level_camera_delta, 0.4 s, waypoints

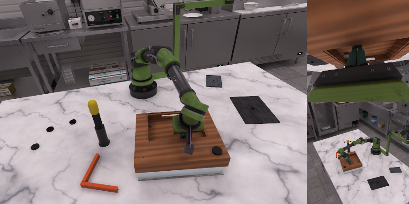R 86 492 482, -4 88 47, -100 0 -7, 6. Camera 592, -3 58 81, 100 5 0

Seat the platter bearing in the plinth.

R500509500500500500499
